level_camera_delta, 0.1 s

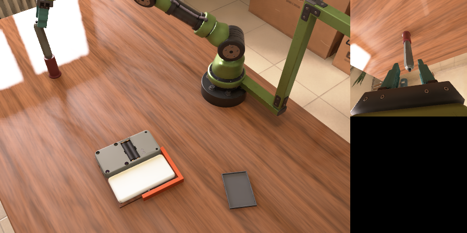R -445 669 1005, -33 94 -12, 33 0 -94, 49. Camera 912, 0 76 65, 100 0 0

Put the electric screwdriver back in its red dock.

R505488501500500500500
